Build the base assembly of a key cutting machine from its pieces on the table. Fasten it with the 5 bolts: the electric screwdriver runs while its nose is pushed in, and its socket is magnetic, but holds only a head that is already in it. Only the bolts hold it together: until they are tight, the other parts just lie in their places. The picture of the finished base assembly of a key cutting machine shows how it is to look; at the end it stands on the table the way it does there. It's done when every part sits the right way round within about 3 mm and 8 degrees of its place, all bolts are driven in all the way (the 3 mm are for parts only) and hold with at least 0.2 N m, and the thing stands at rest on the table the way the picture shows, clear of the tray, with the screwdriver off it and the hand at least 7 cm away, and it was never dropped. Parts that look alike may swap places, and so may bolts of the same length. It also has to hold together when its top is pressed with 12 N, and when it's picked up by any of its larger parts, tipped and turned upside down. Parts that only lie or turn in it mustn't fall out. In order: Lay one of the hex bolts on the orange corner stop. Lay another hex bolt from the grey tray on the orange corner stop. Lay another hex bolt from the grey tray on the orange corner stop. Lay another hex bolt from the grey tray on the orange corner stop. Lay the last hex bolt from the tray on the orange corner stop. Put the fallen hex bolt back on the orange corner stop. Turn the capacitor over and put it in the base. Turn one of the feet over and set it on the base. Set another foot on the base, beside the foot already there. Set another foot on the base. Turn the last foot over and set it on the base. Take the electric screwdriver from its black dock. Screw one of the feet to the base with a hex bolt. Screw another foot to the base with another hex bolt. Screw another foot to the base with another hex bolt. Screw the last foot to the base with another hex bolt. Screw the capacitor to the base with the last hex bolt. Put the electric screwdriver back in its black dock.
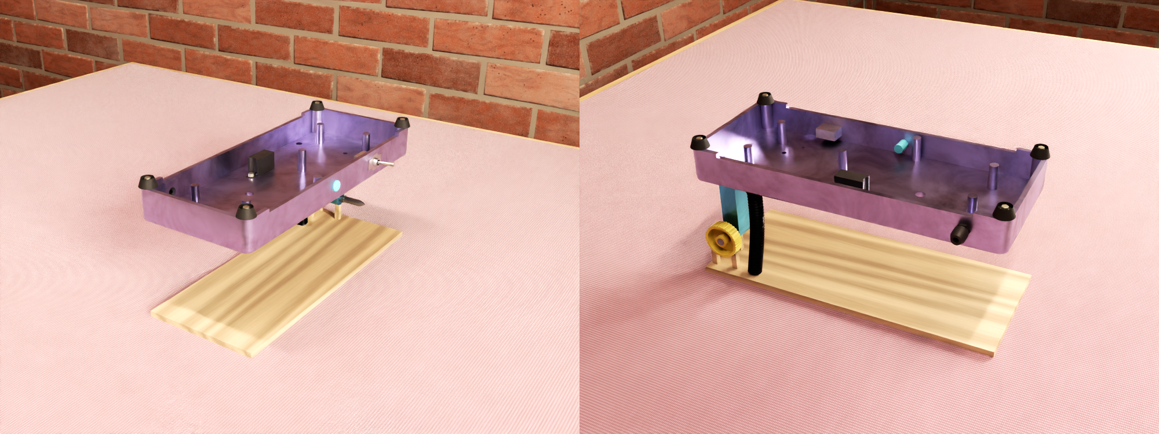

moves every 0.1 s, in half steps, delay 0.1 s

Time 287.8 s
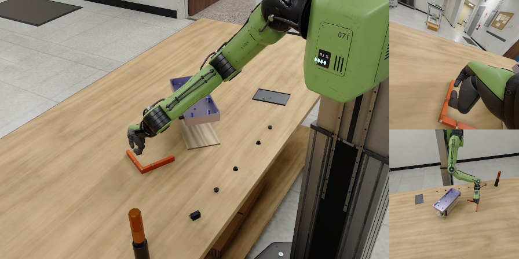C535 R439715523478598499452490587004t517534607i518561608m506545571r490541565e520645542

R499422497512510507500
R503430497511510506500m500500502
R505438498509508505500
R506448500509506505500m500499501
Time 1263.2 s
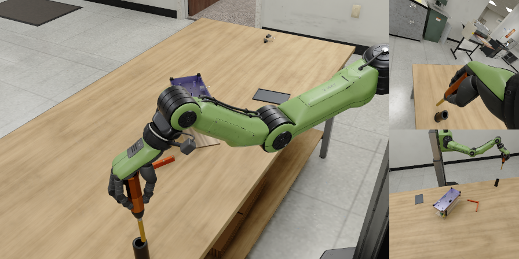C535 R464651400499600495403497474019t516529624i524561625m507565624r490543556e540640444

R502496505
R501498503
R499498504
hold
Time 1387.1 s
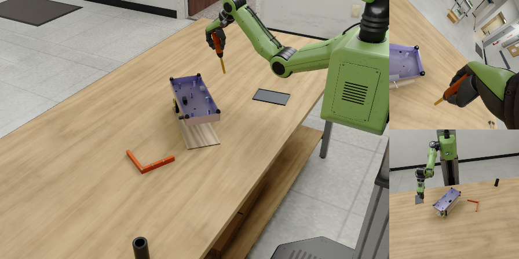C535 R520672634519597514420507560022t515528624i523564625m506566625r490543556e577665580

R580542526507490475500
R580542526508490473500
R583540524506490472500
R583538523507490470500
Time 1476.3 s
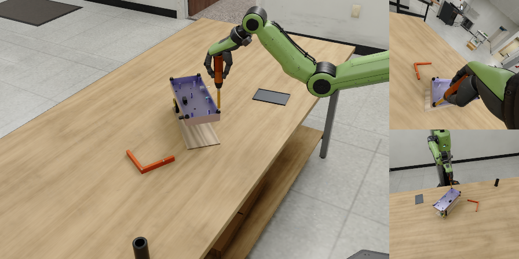C535 R515659551496600501405496532021t516529624i523564625m506566625r490543556e595655529

R502502501
R502504501
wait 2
R500506500
hold
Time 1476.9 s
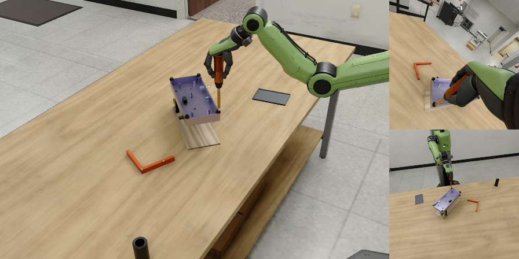C535 R515660551496600501405496532021t515529624i523564625m506566625r490543556e595655529

R500498500500500500500
hold
hold
hold
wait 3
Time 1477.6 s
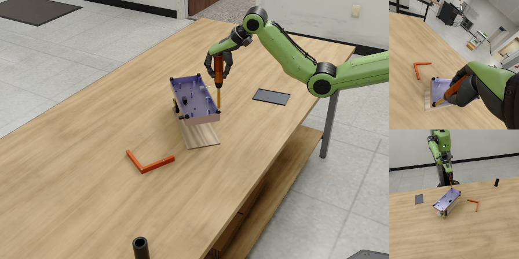C535 R515659551496600501405496532021t515529624i523564625m506566625r490543556e595655529

Rt501521493
hold
hold
R500500500
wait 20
R502496501
R504494500499502502500
R503492499
R499494497
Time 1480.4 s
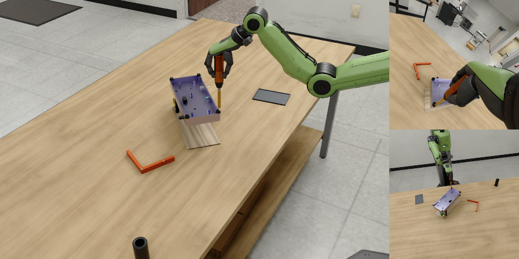C535 R515659551495600501406495533021t515529624i523564625m506566625r490543556e595656530

hold
R498498499
hold
hold
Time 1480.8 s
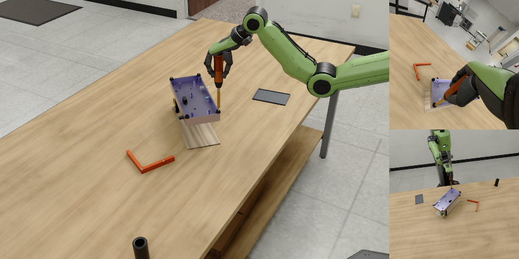C535 R515659551495600501406495533021t515529624i523564625m506566625r490543556e595655529

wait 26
Ri499492498
R501496498
hold
hold
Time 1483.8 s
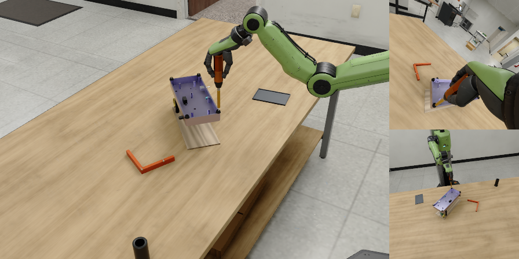C535 R515659551495600501406495533021t515529624i523564625m506566625r490543556e595655529

R500498500
R498500499
hold
R501500498
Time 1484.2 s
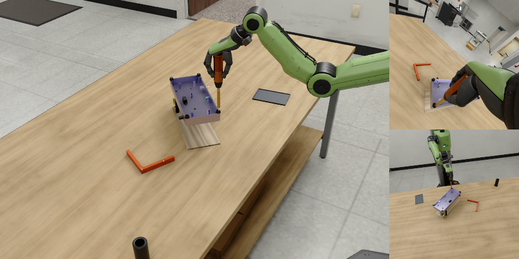C535 R514659551495600501406495533021t515529624i523564625m506566625r490543556e595655529

R503502499
hold
R501502498
hold
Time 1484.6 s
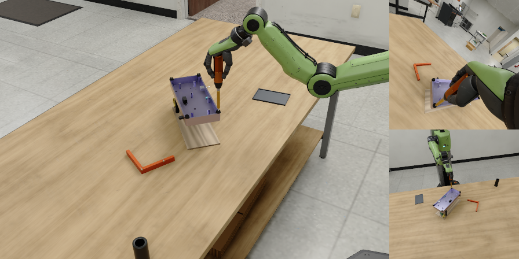C535 R514659551495600501406495533021t515529624i523564625m506566625r490543556e595656529

R501504498
hold
R500498500500500500500
hold
hold
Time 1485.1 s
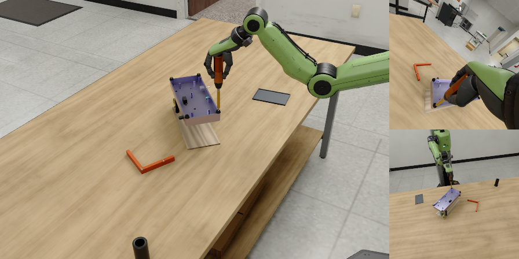C535 R515659550495600501406495532021t515529624i523564625m506566625r490543556e595656529

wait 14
Ri499492497
hold
hold
Ri499493498
hold
hold
hold
hold
hold
hold
hold
hold
Rt502521493
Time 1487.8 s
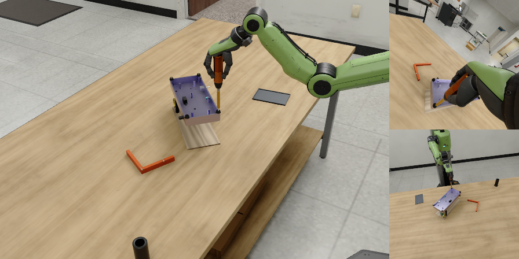C535 R514659550495600501406495532021t515529624i524564625m506566625r490543556e595656529

hold
hold
R502494501498502499500t501521493
R502490501
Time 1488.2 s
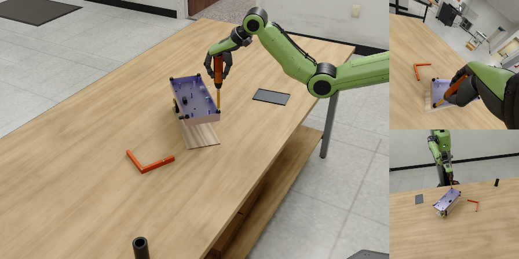C535 R514659550495600500406495533021t516529624i524564625m506566625r490543556e595656529

R500490500499502502500t500521493
R499494497
hold
hold
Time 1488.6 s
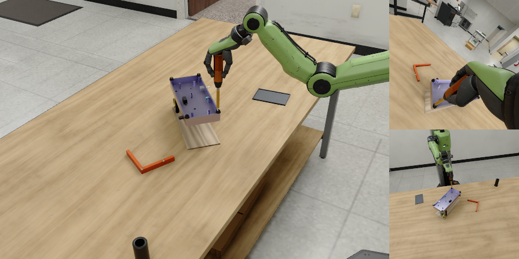C535 R514658550494600500406495534021t516529624i524564625m506566625r490543556e595655529

hold
hold
hold
hold
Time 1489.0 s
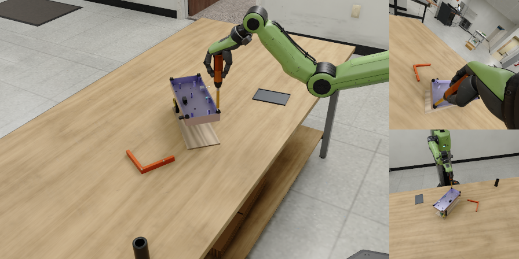C535 R514658550494600500406495534021t516529624i524564625m506566625r490543556e595655529

hold
hold
hold
hold
hold
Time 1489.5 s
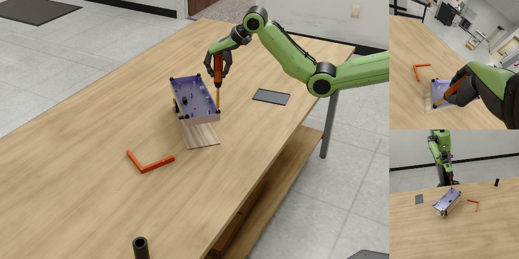C535 R514658550494600500406495534021t516529624i524564625m506566625r490543556e595655529

hold
hold
hold
hold
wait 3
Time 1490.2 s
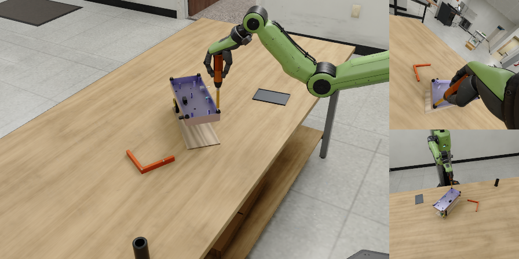C535 R514658550494600500406495534021t516529624i524564625m506566625r490543556e595655529

hold
hold
hold
hold
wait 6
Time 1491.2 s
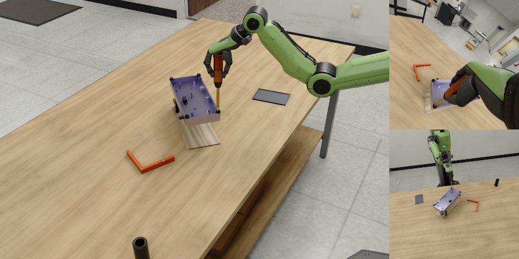C535 R514658550494600500406495534021t516529624i524564625m506566625r490543556e595655529

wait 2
R500498500501498498500t499521493
R502498501503496499500
R502496501503496499500t500521493
hold
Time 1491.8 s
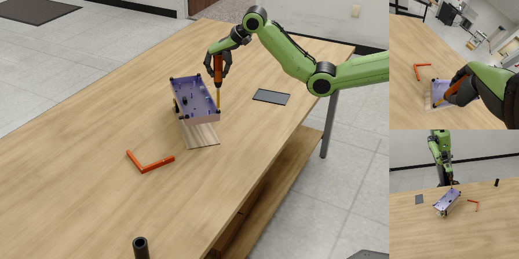C535 R514658551495600500406495532021t515529624i524564625m506567625r490543556e595655529

hold
hold
hold
hold
hold
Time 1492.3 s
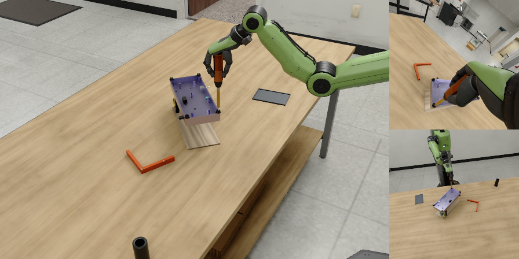C535 R514658551496600501405496532021t515529624i524564625m507567625r490543556e594655529

hold
hold
R500498500
Rt501521493
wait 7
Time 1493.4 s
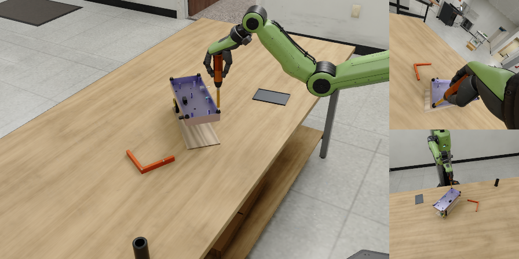C535 R514658551496600501405496532021t515529624i524564625m507567625r490543556e594655529

hold
hold
hold
hold
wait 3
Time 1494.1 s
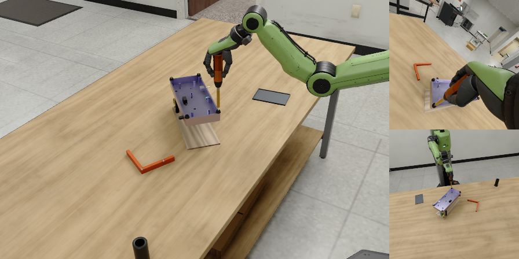C535 R514658551496600501405496532021t515529624i524564625m507567625r490543556e594655529

Rt502521493
hold
Rt501521493
hold
hold
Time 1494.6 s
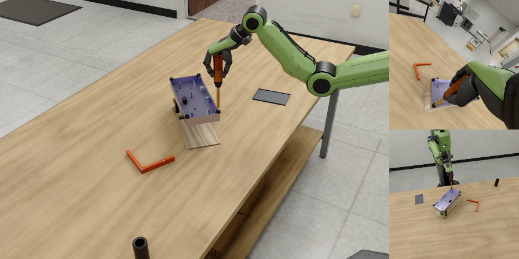C535 R514658551496600501405496532021t516529624i524564625m506566625r490543556e594655529

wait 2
R502498501
R502500501
hold
R501502498
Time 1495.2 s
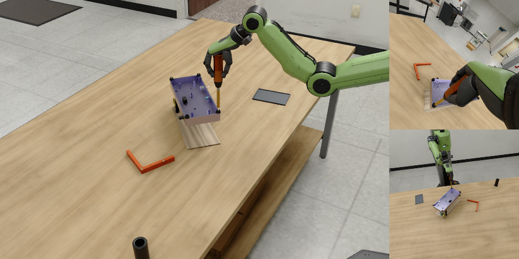C535 R514659551496600501405496532021t516529624i524564625m507566625r490543556e595655529

R501502498
R500502500
R500502500
R502502501
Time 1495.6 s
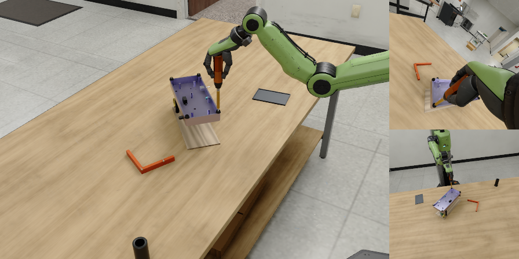C535 R514659551496600501405495532021t516529624i524564625m507566625r490543556e595655529

R503500499
R503500499
Rt500521493
R501500498
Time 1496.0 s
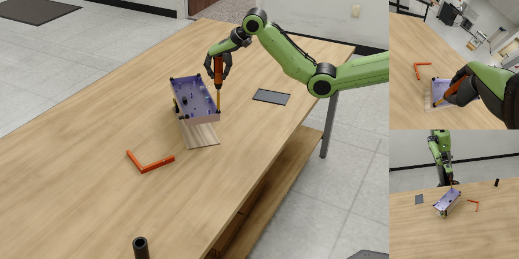C535 R514660551496600501405496532021t516529624i524564625m507566625r490543556e595656529

R501500498
hold
R502498501
R502500501
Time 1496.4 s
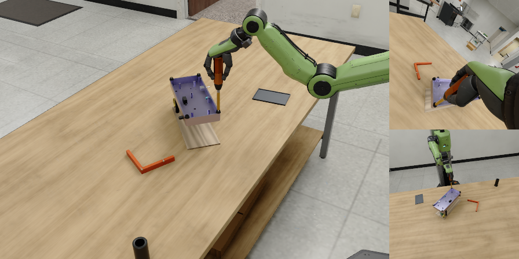C535 R514661551496600501405496532021t516529624i524564625m507566625r490543556e595656529

hold
hold
R500498500
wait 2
R501500498
R501502498
hold
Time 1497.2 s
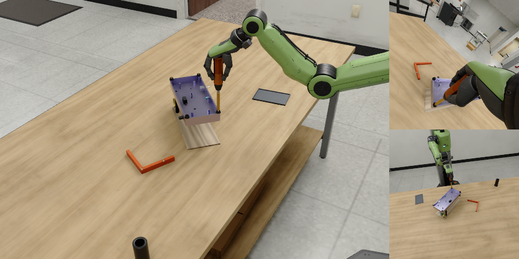C535 R514661551495600501405495532021t516529624i524564625m507566625r490543556e595657529

R500498500
hold
hold
hold
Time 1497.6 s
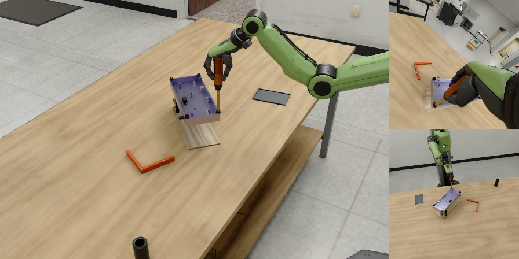C535 R514661551496600501405496532021t515529624i524564625m507566625r490543556e595657529

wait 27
R502500501t501528489i498489496m499485494
R502504501t501530488i498488496m499484493
R500506500
R500506500500500500500i498488496
R500508500m500483493
hold
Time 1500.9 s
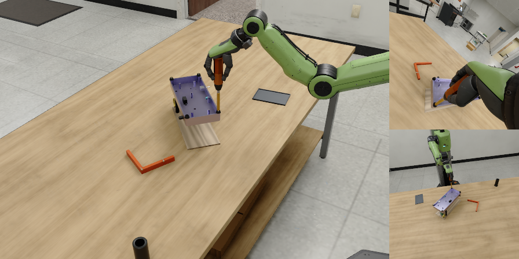C535 R515661551495600501405495532020t515530624i524563625m506566625r490543556e595657529

R500508500
R500510500
Rt502530488
hold
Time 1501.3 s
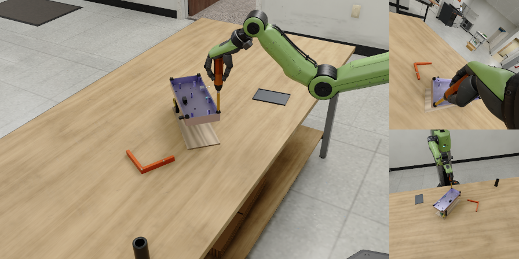C535 R515662551495600501405495532020t515530624i523563625m507566625r490543556e596657529

hold
hold
hold
hold
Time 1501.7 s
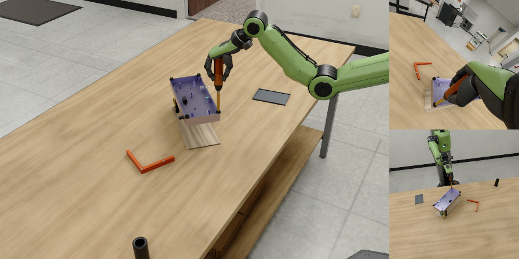C535 R515662551495600501405495532020t515530624i524563625m507566625r490543556e596657529

hold
hold
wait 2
Rt503530488
hold
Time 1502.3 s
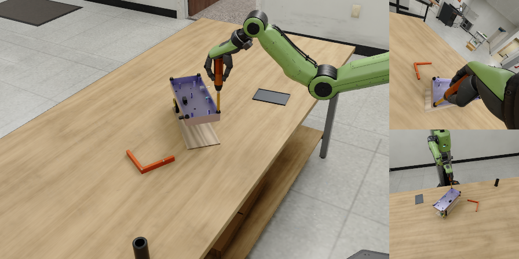C535 R515662551495600501405495532020t515530624i524563625m507566625r490543556e596657529

hold
hold
R498510499
hold
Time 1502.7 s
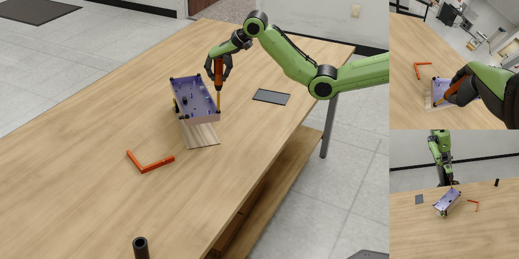C535 R515662551495600501405495532020t515530624i524563625m507566625r490543556e596657529

R500508500
hold
hold
R498510499
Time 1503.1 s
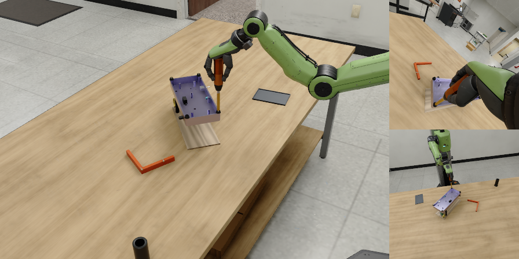C535 R515662551495600501405495532020t515530624i524563625m507566625r490543556e596657529

hold
hold
R500510500
hold
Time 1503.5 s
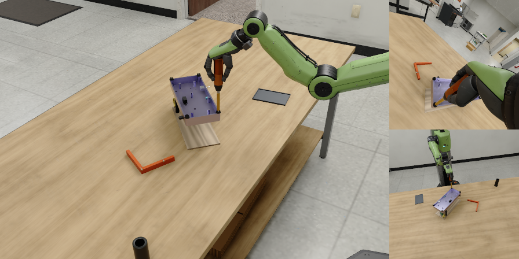C535 R515662551495600501405495532020t515530624i524563625m507566625r490543556e596657529

hold
hold
hold
hold
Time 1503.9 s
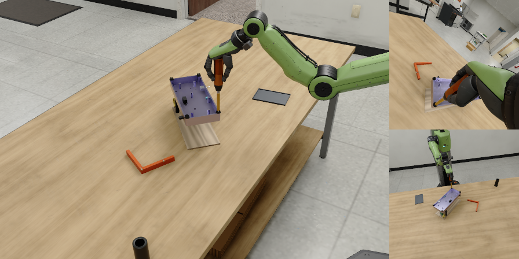C535 R515662551495600501405495532020t515530624i524563625m507566625r490543556e596658529

hold
R500510500
R500510500498502499500
hold
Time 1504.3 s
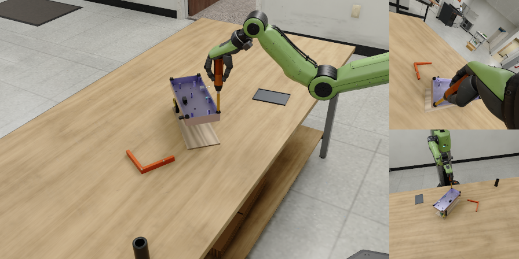C535 R515662551495600501405495532020t515530624i524563625m507566625r490543556e596658529

hold
hold
R498510499
hold
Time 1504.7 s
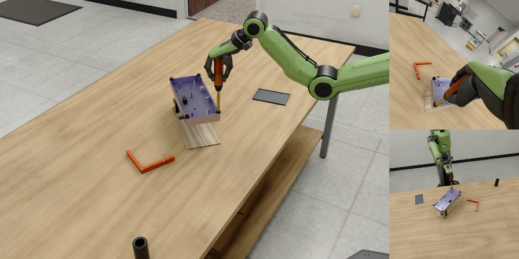C535 R515662551495600501406495533020t515530624i524563625m507566625r490543556e596658529

R500510500
hold
hold
hold
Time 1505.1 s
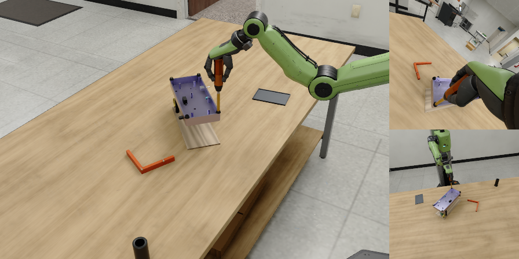C535 R515662551495600501406495533020t515530624i524563625m507566625r490543556e596658529

Rm498483493
hold
R500510500
hold
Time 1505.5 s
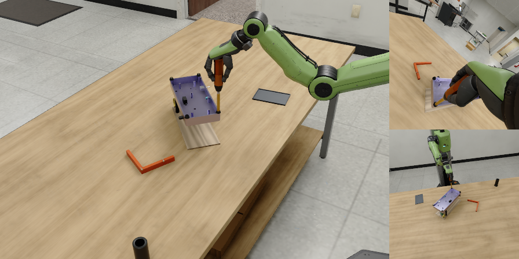C535 R515663551495600501406495533020t516530624i523563625m505566625r490543556e596658529

hold
hold
hold
R499506502
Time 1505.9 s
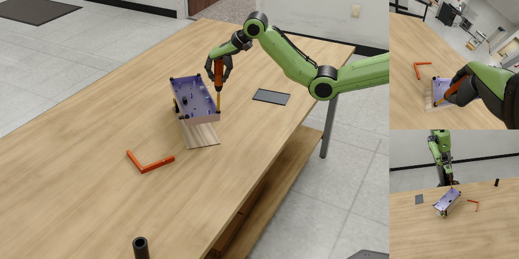C535 R515663551495600501406495533020t516530624i523563625m505566625r490543556e596658529

hold
Rt501529488
hold
hold
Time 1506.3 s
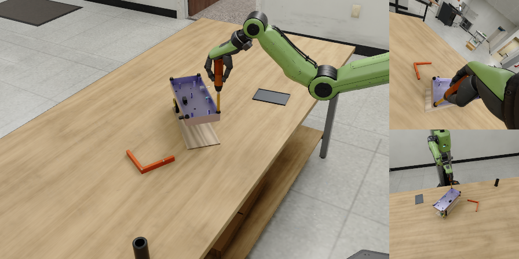C535 R515662551495600501406495533020t516530624i523564625m505566625r490543556e596658529

hold
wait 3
Rt500529488
hold
R499508502
